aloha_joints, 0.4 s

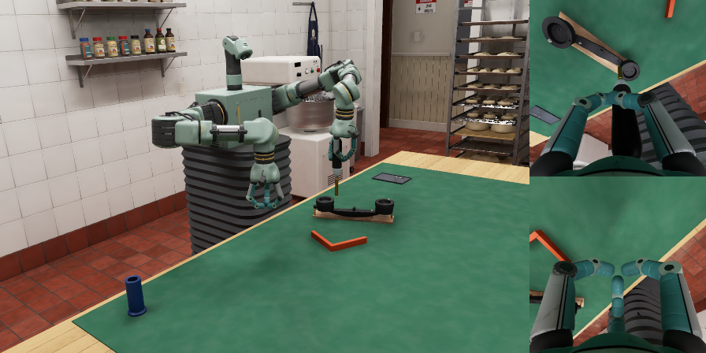R joints 101 61 -103 111 -118 103 12, 448 -333 141, -1 0 -100, -100 -9 1, 12, tips 0 -14 132, 12 7 133, -12 7 133. L joints 112 7 -109 77 -92 99 -61, 518 -1 224, -7 0 -100, -7 -100 0, 28, tips 0 -8 138, -5 -16 143, -41 3 143. Torso joints 303. Base. Camera 1344 -1369 671, -62 72 -30, 76 64 -5
[1.954, 0.129, -1.899, 1.344, -1.607, 1.734, -1.063, 0.20, 0.000, -0.008, 0.138, -0.005, -0.016, 0.143, -0.041, 0.003, 0.143, 1.771, 1.061, -1.798, 1.934, -2.062, 1.799, 0.205, 0.08, 0.000, -0.014, 0.132, 0.012, 0.007, 0.133, -0.012, 0.007, 0.133, 0.303, 0.000, 0.000, 0.000]

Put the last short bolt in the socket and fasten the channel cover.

[1.902, 0.116, -1.921, 1.359, -1.641, 1.686, -1.015, 0.09, 0.000, -0.018, 0.129, -0.027, 0.015, 0.114, 0.003, 0.001, 0.128, 1.770, 1.061, -1.798, 1.935, -2.062, 1.799, 0.206, 0.08, 0.000, -0.014, 0.132, 0.012, 0.007, 0.133, -0.012, 0.007, 0.133, 0.303, 0.000, 0.000, 0.000]
